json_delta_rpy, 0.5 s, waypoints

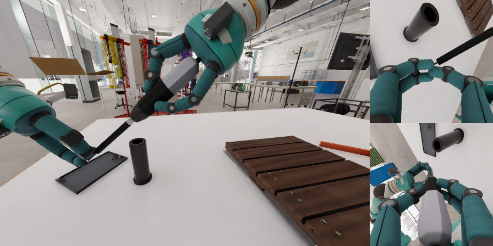R 402 21 228, 1 75 -66, -35 -61 -71, 18, tips 0 -18 144, 12 16 146, -12 18 146. L 397 147 117, 0 -64 -77, -59 -62 52, 0, tips 0 4 129, 12 -4 130, -12 -3 130. Base. Head -4 20. Camera 197 -7 254, 94 -7 -34, -8 -100 0

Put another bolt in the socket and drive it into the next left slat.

{"right": {"position": {"x": -0.5, "y": -1.1, "z": 0.9}, "rotation": {"roll": -3.4, "pitch": 21.2, "yaw": -18.9}, "grip": 0.03, "thumb": {"thumb_x": 0.0, "thumb_y": 26.1, "thumb_z": -12.7}, "index": {"index_x": 0.0, "index_y": -23.0, "index_z": -10.9}, "middle": {"middle_x": 0.0, "middle_y": -23.1, "middle_z": -10.0}}, "left": {"position": {"x": -0.4, "y": 0.0, "z": 0.9}, "thumb": {"thumb_x": 0.0, "thumb_y": -3.0, "thumb_z": -2.0}, "index": {"index_x": 0.0, "index_y": 4.1, "index_z": -2.1}, "middle": {"middle_x": 0.0, "middle_y": 2.0, "middle_z": -1.0}}, "base": {"forward": -0.2, "left": 0.1, "turn_left": 0.0}, "head": {"pan": 0.1, "tilt": 0.0}}
